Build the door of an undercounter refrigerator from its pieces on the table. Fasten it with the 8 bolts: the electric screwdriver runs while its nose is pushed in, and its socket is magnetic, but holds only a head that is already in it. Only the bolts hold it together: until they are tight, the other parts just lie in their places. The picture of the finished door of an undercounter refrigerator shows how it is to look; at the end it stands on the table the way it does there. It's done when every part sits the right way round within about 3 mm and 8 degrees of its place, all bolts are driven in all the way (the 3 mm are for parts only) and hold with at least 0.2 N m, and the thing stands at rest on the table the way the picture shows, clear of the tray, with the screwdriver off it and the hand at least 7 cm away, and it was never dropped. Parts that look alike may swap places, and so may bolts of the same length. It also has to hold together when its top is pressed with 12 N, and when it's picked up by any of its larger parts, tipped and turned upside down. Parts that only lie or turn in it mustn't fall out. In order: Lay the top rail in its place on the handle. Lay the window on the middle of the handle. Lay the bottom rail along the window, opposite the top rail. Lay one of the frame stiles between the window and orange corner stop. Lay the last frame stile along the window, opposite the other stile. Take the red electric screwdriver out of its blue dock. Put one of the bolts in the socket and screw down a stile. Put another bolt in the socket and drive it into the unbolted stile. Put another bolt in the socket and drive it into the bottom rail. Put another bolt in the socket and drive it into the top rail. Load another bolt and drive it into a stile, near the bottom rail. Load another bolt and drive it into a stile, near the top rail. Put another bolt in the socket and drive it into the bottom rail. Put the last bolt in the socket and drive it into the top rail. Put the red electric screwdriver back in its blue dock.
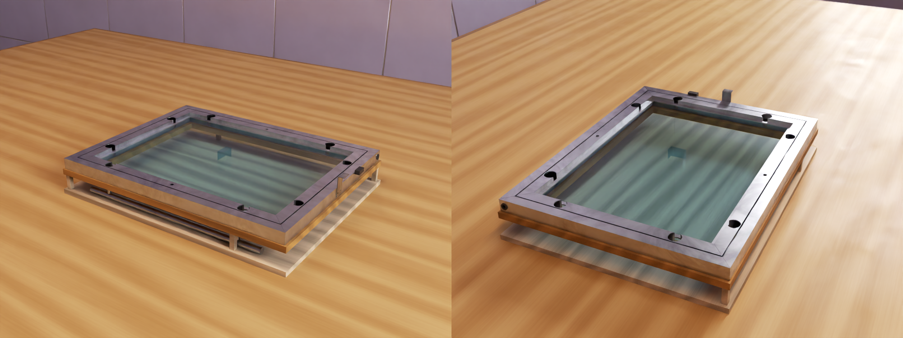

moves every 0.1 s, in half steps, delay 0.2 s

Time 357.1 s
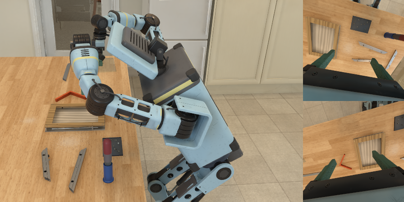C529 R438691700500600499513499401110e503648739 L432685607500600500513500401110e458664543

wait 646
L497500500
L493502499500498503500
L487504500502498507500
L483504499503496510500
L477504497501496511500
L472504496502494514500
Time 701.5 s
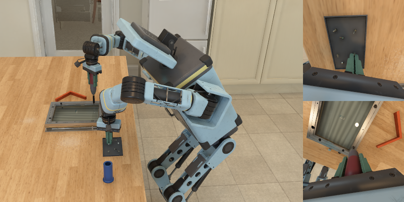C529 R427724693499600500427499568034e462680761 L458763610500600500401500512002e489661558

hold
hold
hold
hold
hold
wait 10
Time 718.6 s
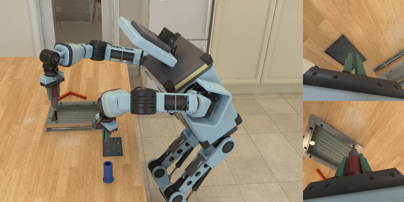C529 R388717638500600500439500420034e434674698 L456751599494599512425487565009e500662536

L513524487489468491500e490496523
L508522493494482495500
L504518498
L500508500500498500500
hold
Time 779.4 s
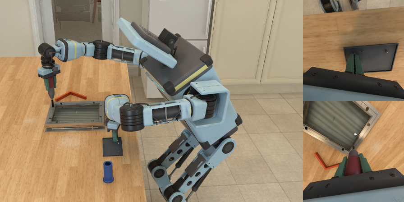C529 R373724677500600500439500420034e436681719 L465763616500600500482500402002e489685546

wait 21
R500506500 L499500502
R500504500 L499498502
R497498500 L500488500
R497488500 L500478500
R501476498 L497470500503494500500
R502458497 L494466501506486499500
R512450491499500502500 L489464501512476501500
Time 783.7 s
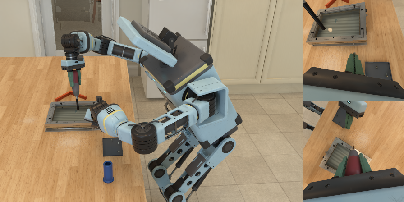C529 R416700642510596474438486423034e437676722 L438742620476573564596528504002e502697527

R528512474 L479496501525476484500
R517514485 L487498500516486489500
R509512492 L494498501509492495500
R504508495
R501504498498500499500e502496504
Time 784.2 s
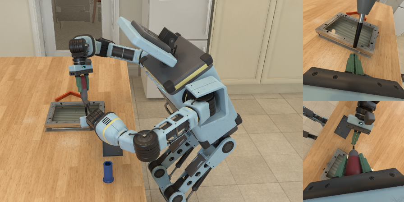C529 R426703633513594469438483423034e436679720 L431740621469559575593502537002e505705527

L500498500
L500498500
hold
hold
hold
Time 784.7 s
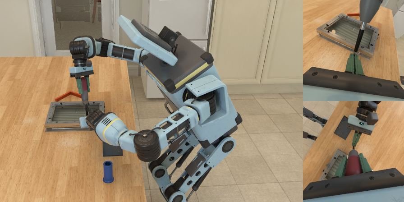C529 R427705632513594468438483423034e437679720 L431740621469558575593500538002e505705527

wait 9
R500498500
R500502497
R499504494
R501504496
R501502498
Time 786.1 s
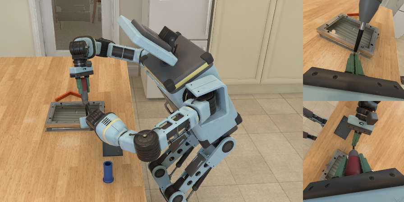C529 R427705632513594469438483423034e437679720 L431740621469558575593501538002e505705527

R501504498
R501504498500504500500
R501500498503524492500
R501500498505544486500
R501500498508550483500
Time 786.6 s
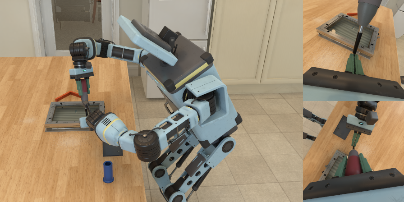C529 R427706631513594469435484426034e436679720 L431740621469558575593500538002e505705527

R500500500508550483500
R498500499506552482500
R498500499506552482500
R500500497508552483500
R501500498508552483500e502488501
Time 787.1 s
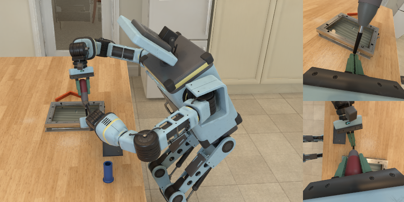C529 R427706631513594469407501464034e436678719 L431740621469558575593501538002e505705527

R500502500508552483500
R499502502506552482500
R498502499506552482500
R498500499508552483500
R500498500508550483500
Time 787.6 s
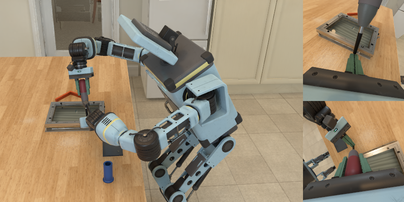C529 R426707631514594469403518513034e437676720 L431740621469558575593501538001e505704527

R500498500508552483500
R500498500508552483500e503486502
R500498500507546485500 Le498504499
R500498500505528491500e502494504
R502502501
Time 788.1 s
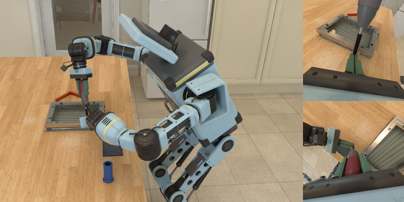C529 R426706631513594470424529558034e437674720 L431739621469558576593501538001e505704527

L498492499500500500500
hold
hold
L500500500
hold
hold
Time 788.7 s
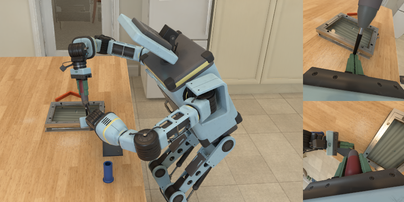C529 R426707631514594470430531564034e437674720 L431740621469558575593500538001e505704528

hold
hold
hold
hold
hold
hold
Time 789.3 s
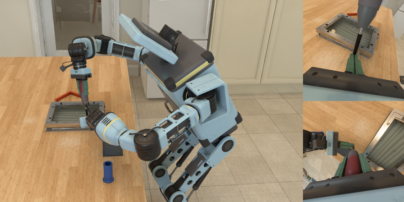C529 R426707631514594470429531564034e437674720 L431740621469558575593500538001e505704528

hold
hold
hold
hold
hold
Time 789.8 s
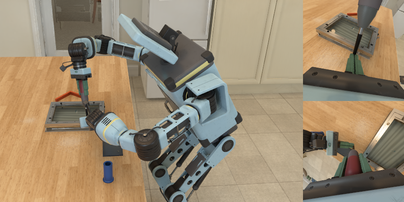C529 R426707631514594470429531564034e437674720 L431740621469558575593500538002e505704528

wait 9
L500502500500500500514
L500502500500500500508
hold
hold
hold
R500496500
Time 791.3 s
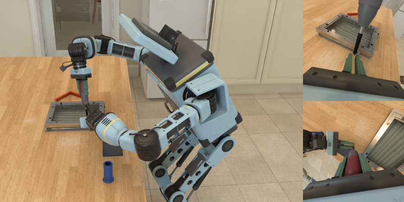C529 R426707631514594470429530564034e437674720 L431740621469558575593500538009e505704528

R499492502
R499484504
R499480507 L503500500
R502482514503500502500 L508502499494500498500
R507486521511500506500 L517506498484500495500
R514496528518500509500 L532508495473502489500
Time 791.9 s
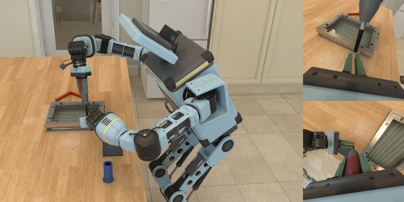C529 R426704632514594470429530564034e437672720 L432740621469558575593500538009e505704527

R520510533524500511500 L547514491462502483500
R523524536527500511500 L561520487450500479500
R522534530526500512500 L571526484440502476500
R517540524521500509500 L576532481434502474500
R511540516515500507500 L574536479436502475500e458434561
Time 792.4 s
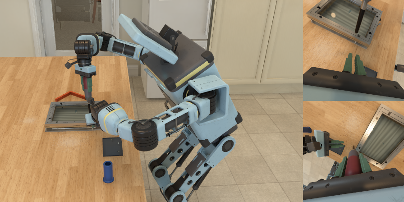C529 R430706639505599488428512568034e438669721 L442744619478580555593500537009e502691528

R505534509 L563538481446502478500
R504524505 L549536485458502482500
R502514501502500501500 L535534491471500488500
R501508498 L521528496483500492500
L511522499
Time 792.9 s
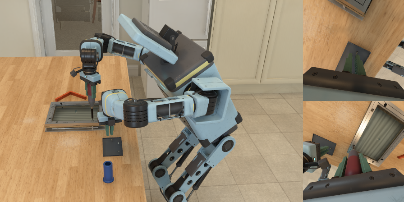C529 R432716643500600499427500569034e438671720 L459753614497600507593500536009e492677542

L504514501498500499500
hold
hold
hold
R500498500
